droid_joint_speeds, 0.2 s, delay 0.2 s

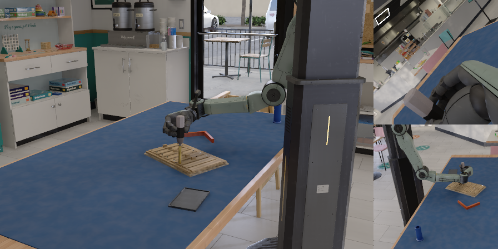R joints -69 11 72 82 -77 -10, 6 520 157, -98 -8 -18, -7 100 -5, 23, tips 17 36 148, 30 77 150, 9 79 150, -14 52 67. Torso joints 705. Base. Camera -1552 682 637, 95 -12 -28, -12 -99 -1

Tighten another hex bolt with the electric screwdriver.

[0.10, 0.30, -0.68, 0.26, -0.21, 0.05, 0.93, 0.000, 0.000, 0.000, 0.000, 0.000, 0.000, 0.000, 0.000, 0.000, 0.000, 0.000, 0.000, 0.000, 0.000, 0.000, 0.00]
